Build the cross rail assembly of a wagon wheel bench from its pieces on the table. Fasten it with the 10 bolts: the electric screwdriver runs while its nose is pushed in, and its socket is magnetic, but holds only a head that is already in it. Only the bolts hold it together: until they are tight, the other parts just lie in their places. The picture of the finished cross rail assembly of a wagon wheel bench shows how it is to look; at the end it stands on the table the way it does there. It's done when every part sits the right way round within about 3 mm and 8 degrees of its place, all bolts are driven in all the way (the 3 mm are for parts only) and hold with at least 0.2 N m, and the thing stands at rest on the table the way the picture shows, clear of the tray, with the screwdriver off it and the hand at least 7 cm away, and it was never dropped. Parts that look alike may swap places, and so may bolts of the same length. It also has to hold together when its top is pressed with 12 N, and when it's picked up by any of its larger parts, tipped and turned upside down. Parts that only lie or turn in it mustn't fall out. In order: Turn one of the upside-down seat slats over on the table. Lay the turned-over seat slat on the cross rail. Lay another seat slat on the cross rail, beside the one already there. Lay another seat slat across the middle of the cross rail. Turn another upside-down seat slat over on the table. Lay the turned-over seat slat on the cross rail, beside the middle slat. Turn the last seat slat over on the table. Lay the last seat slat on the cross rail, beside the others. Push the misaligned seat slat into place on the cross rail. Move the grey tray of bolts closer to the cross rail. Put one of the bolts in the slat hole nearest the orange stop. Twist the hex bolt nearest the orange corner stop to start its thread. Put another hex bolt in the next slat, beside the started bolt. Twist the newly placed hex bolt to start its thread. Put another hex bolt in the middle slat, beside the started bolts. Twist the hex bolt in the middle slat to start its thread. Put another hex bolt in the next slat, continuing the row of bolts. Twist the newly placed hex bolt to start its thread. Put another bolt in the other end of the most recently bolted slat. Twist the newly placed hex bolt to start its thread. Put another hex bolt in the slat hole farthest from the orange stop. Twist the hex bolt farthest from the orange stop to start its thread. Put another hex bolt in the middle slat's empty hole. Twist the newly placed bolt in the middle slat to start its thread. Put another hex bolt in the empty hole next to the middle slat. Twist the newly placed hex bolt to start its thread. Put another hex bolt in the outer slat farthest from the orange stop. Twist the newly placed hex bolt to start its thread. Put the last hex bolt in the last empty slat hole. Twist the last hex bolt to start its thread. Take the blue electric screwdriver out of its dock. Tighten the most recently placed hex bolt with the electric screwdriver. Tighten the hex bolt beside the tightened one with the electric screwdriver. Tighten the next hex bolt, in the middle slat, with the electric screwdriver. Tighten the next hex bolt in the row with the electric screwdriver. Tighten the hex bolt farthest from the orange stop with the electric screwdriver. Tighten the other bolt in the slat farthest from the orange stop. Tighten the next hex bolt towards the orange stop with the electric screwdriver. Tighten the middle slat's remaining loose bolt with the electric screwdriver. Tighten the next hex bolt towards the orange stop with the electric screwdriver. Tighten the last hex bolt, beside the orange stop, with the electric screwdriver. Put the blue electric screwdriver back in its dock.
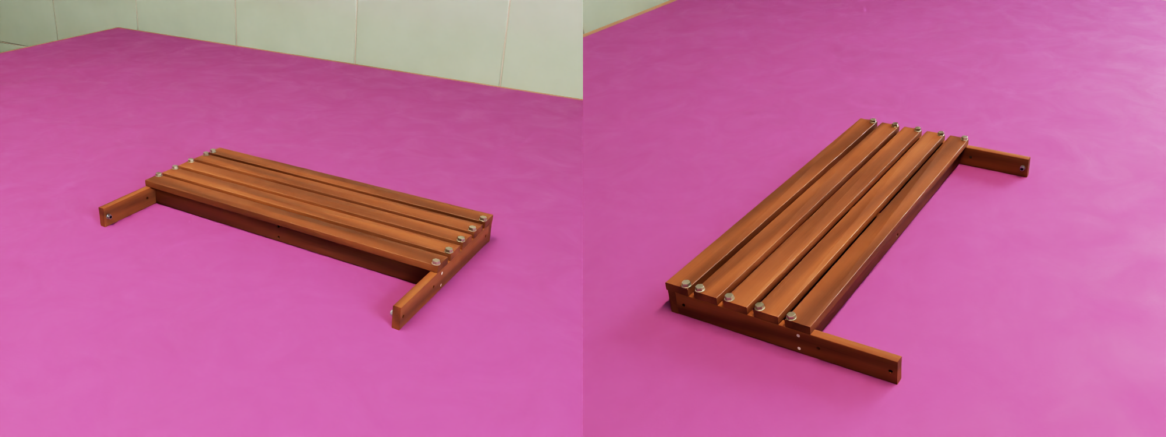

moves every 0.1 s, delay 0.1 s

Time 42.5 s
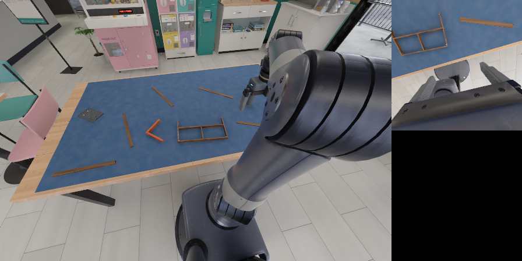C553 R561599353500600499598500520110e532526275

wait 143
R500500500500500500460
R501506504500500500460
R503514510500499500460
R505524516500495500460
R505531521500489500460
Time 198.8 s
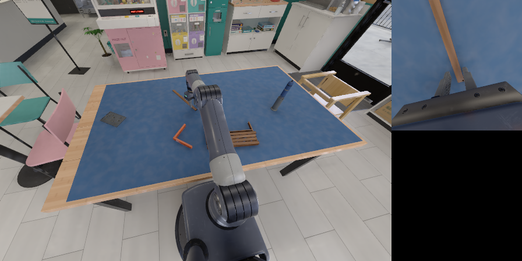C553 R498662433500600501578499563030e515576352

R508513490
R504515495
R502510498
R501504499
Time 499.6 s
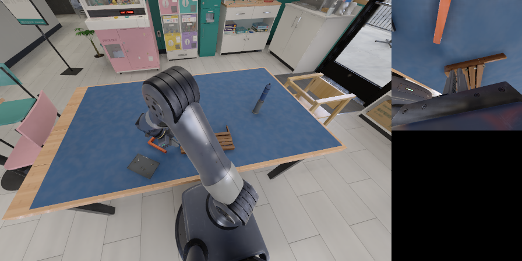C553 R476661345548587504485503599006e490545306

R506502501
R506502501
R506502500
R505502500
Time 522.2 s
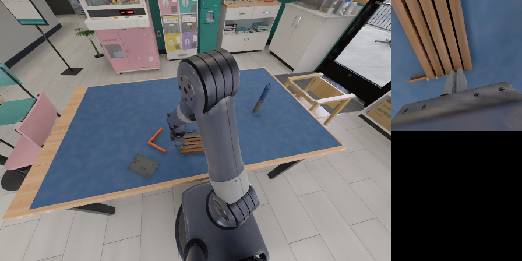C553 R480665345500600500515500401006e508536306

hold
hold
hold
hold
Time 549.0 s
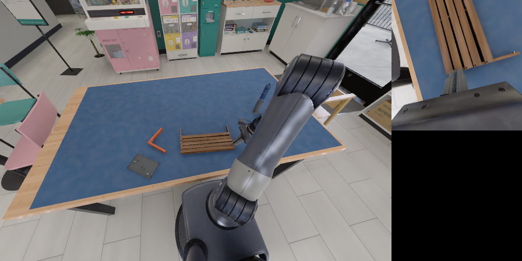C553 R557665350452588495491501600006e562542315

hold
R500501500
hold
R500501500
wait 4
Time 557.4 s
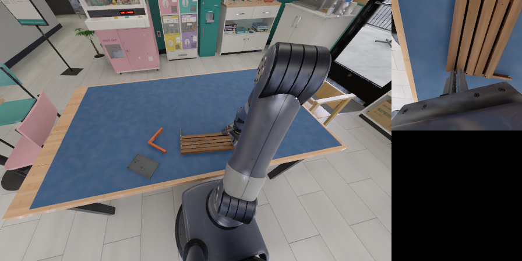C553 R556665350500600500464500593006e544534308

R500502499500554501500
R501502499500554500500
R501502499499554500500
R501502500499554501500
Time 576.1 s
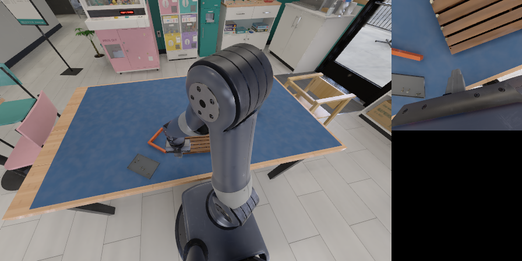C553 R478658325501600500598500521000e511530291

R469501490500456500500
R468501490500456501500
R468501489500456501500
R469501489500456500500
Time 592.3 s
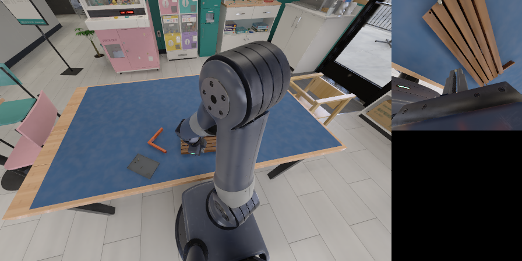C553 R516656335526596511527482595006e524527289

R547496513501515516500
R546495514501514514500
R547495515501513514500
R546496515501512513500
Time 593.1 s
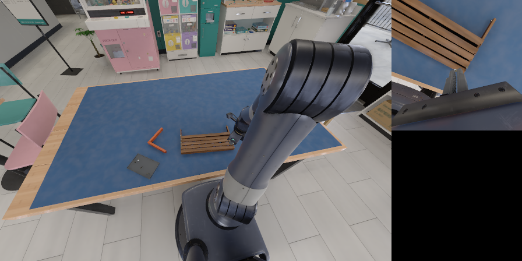C553 R554655346489599510564499577006e544529295

R504514502
hold
hold
hold
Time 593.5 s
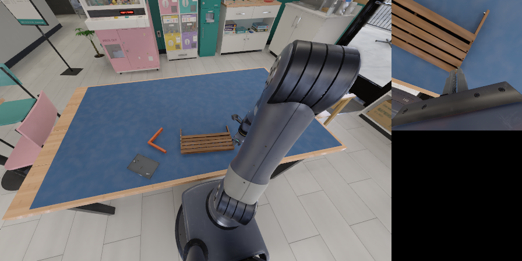C553 R556659347489599510565500576006e545530299

hold
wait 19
R500501499
R501502498
R502504498
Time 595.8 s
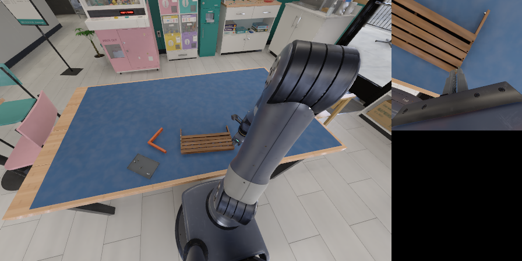C553 R556660347489599510565500576006e546530299

R503504497
R503504497
R502504498
R501505499
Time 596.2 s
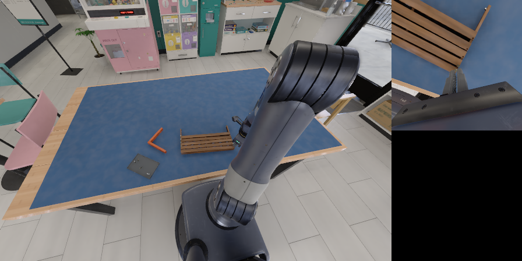C553 R557662346489599510565500576006e547531300

R500504499
R500502500
R500502500
hold
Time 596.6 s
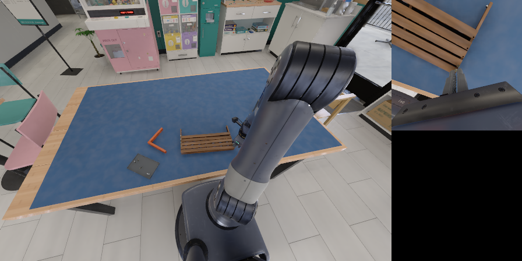C553 R557663346489599510565500576006e547532302

R500501500501500501500
R501501499503500503500
R501501499504500505500
R501500499505500506500
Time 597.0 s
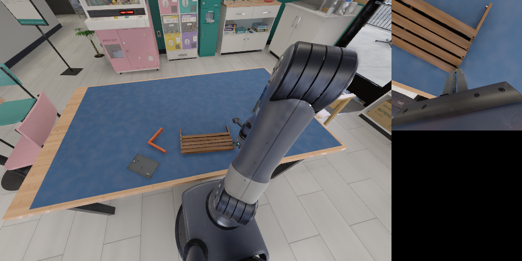C553 R558664346485598513565500576006e549532301

R501501499505500506500
R501501499505500506500
R500501500505500505500
R500500500505500504500
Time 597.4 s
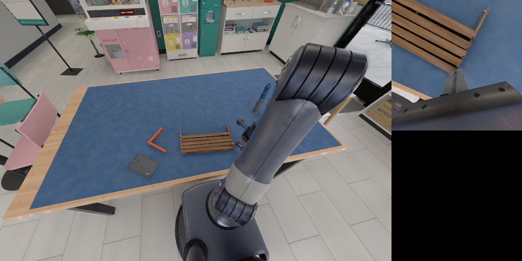C553 R558664346476595521565500576006e553533301

R500501499
R500502499501500501500
R500502500
hold
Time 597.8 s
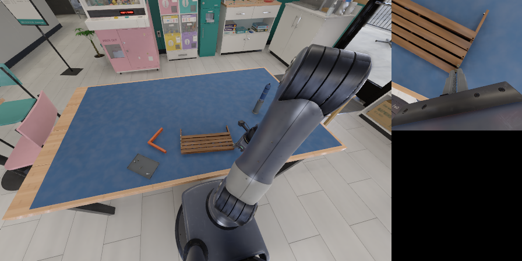C553 R558665346474594523565499576006e554533302

hold
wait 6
R500500500500500500505
hold
hold
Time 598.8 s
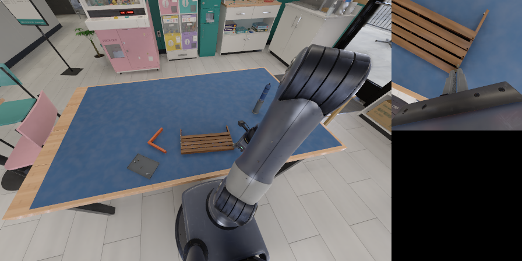C553 R558665346474594523565499576010e554533302

hold
hold
hold
R500499499
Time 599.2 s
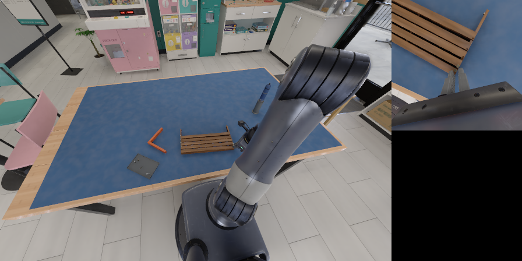C553 R558665346474594523565499576011e554533302

R500496499498500498500
R499494500495500495500
R499495500491500491500
R500496500489500488500
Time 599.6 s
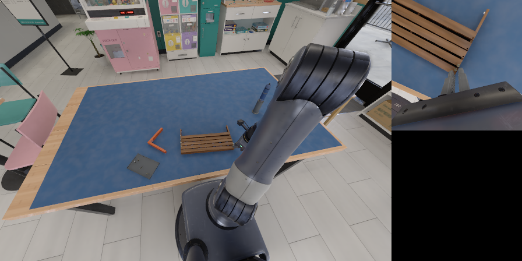C553 R557663346479596518565500576011e550532301

R500497500487500486500
R500497500488499486500
R500500499493495491500
R501503499497492497500
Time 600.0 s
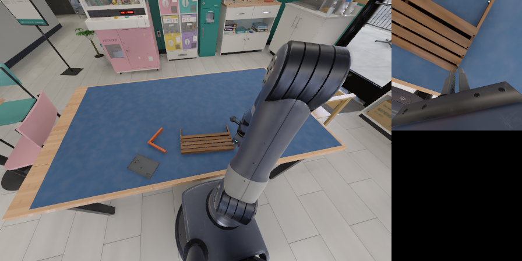C553 R558662346499600501563500578011e544532303

R501502499499494499500
hold
hold
hold
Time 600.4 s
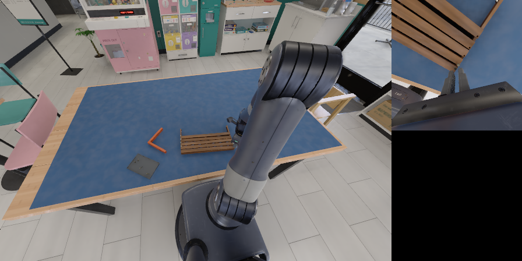C553 R558663345500600500557500582011e544532303

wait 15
R500500500
R499502500500500499500
R499504501501500498500
R500504501501500498500
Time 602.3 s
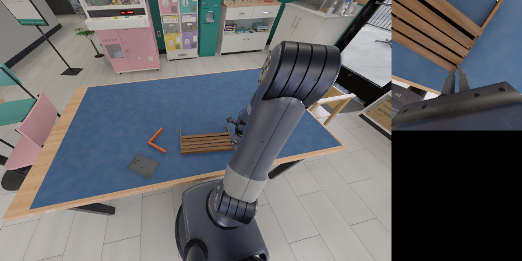C553 R558664346502600500557499582011e544532304

R501503500500500498500
hold
R500501500
hold
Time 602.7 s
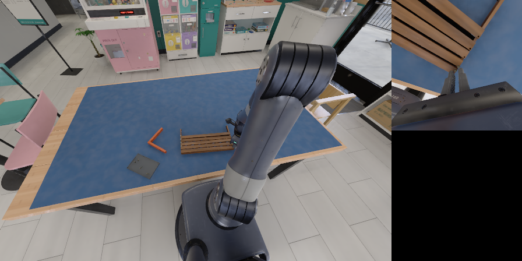C553 R558665346504600500557498582011e544533305

R500500500501500500496
hold
R500499499500500500500
R500499500500500500497
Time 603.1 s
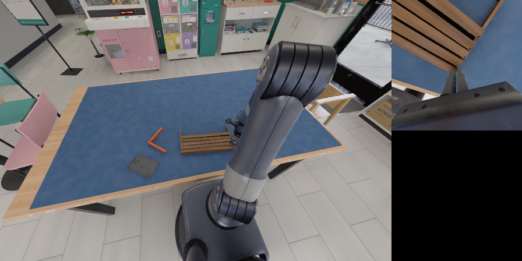C553 R558665346504600501557498582007e544533305

hold
R500500500
R500500500500500501500
R500501500499500503500
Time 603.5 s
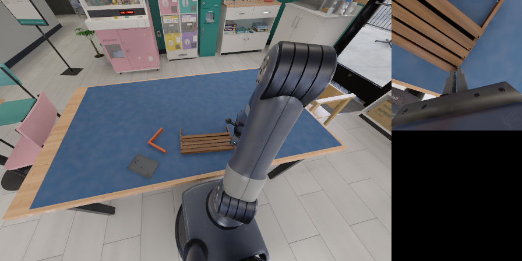C553 R558665346503600501557498582006e544533305

R501502500499503503500
R500501499499510502500
R500501498500518501500
R499501498500526500500
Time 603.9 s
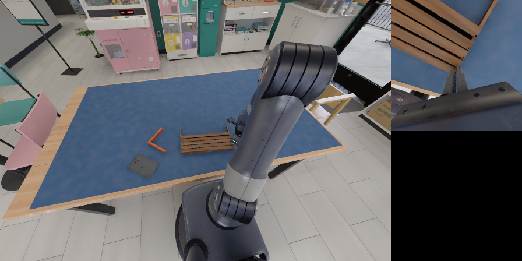C553 R558665346500600500569500573006e545533306

R499501498500531500500
R498501498500533500500
R498501498500532500500
R498501498500533500500
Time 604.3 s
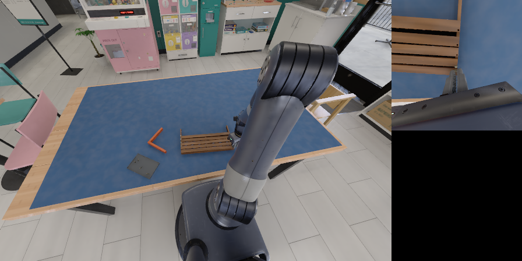C553 R557665345500600500594500533006e544533305

R498501499500533500500
R498501499500532501500
R498501499500532501500
R498501499499533500500
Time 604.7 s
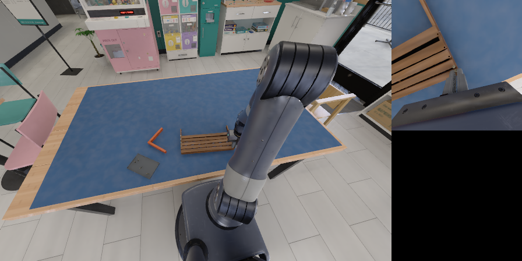C553 R556665345500600500599500484006e544533305

R498501500499532500500
R498501500500532501500
R498501500500530501500
R499501500500524500500
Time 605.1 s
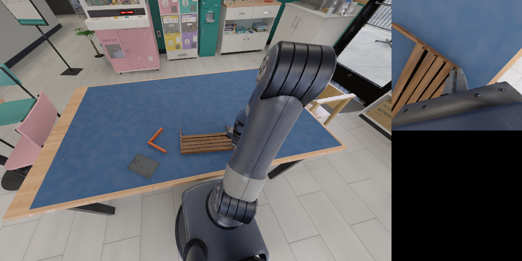C553 R555665345500600500581500441006e544533305

R499501500500517500500
R499500500
hold
hold
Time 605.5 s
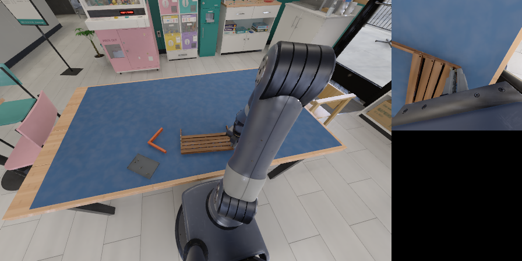C553 R555665345500600500571500429006e544533305

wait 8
R500500499500500500504
hold
R501499500500498500500
R501499500500492500500
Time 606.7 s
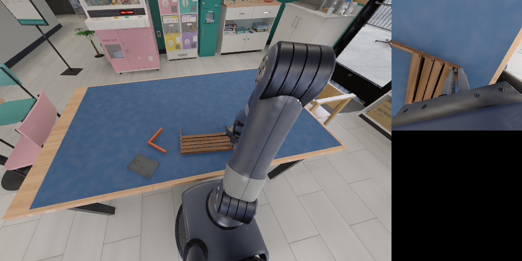C553 R555665345500600500571500430010e544533305

R501499500500484500500
R501500499500476500500
R502500499500470500500
R502500499500468500500
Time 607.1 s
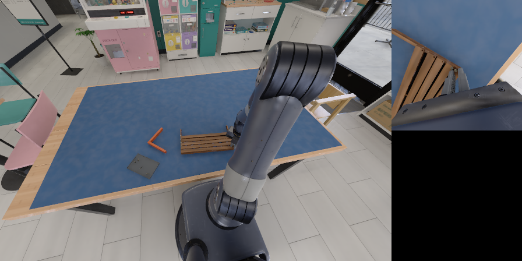C553 R555665345500600500588500453010e544533305

R502500499500468500500
R502500499500468500500
R502499499500468499500
R502499500500468499500
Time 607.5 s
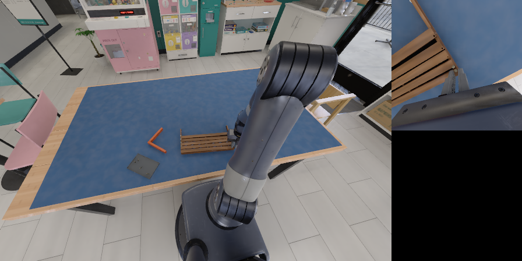C553 R556665345500600500600500500010e544533305

R502500500500468500500
R502500500500467500500
R502500500500468500500
R502500501500468500500
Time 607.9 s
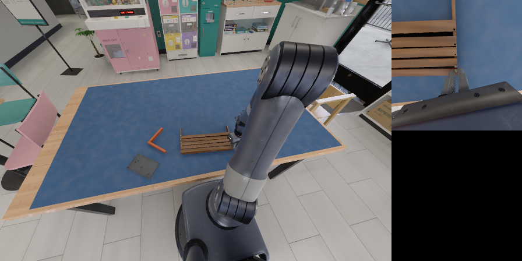C553 R557665345500600500588500547010e545533305

R502500501500469500500
R501500501500474500500
R501500500500482499500
R500500500500491499500
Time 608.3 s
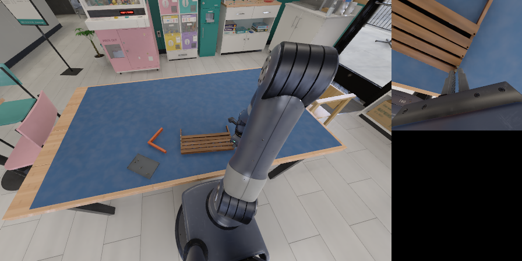C553 R558665346500600500561501579010e545533306

R500499500
hold
R500500500500500500496
hold
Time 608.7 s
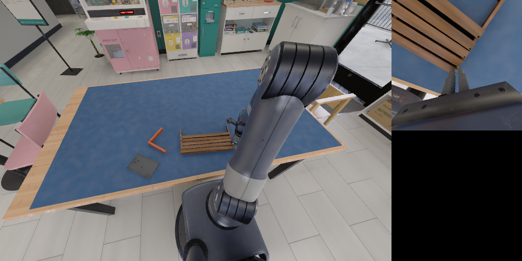C553 R558665346500600499557500582010e545533306

hold
R501500499500501500497
hold
hold
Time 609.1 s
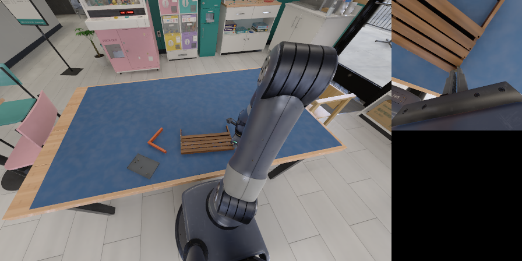C553 R558665346500600499558500582006e545533306

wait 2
R500501500500502500500
R499501499500508500500
R499501499500516500500
R499501498500525501500
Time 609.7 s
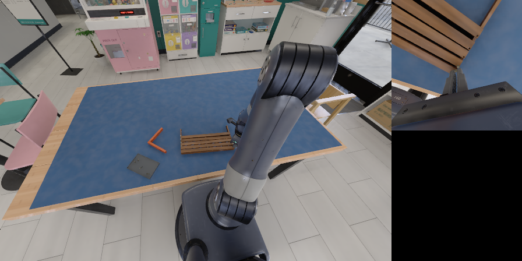C553 R558665346500600500565500576006e545533306

R499501498500530501500
R498501498500532500500
R498501498500533500500
R498501499500533500500
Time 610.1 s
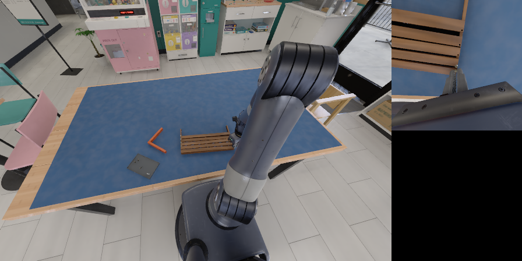C553 R557665345500600500591500541006e544533305

R498501499500533500500
R498501499500532501500
R498501499500533501500
R498501500499532501500
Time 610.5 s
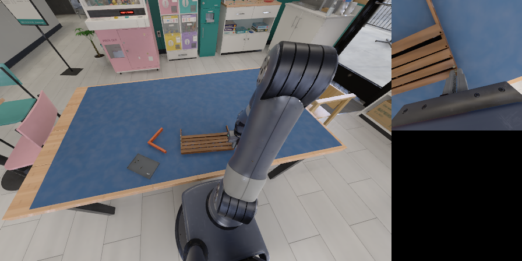C553 R556665345500600500600500493006e544533305

R498501500499532500500
R498501500500533500500
R498501500501530500500
R498501501500525501500
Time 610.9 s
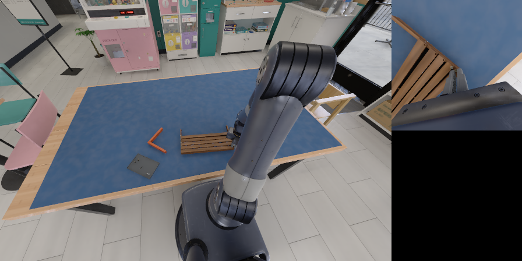C553 R556665345501600500585499447006e544533305

R499501501500519501500
R500500500500510500500
R500500500500503500514
R499500500500500500504
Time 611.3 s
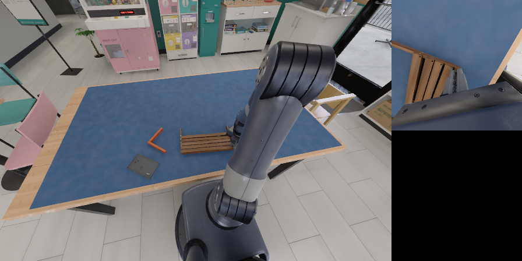C553 R555665345500600500571500429006e544533305

hold
hold
hold
hold
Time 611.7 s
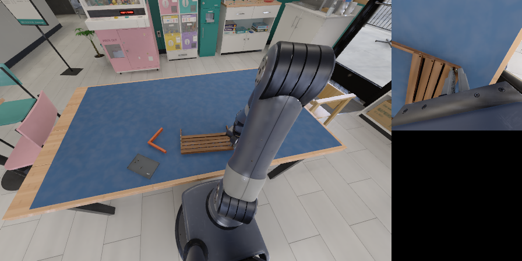C553 R555665345500600500571500429010e544533306

R501499500500498500500
R501499499500492500500
R501499499500484500500
R501500499500475500500
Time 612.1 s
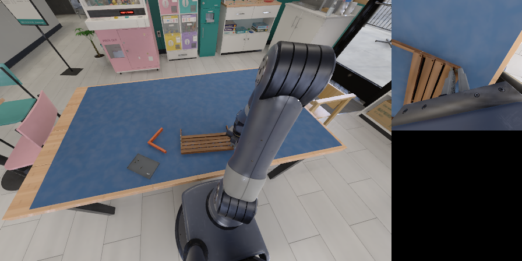C553 R555665345500600500577500436010e544533305

R502500499500470500500
R502500499500468500500
R502499499500468500500
R502499499500468500500
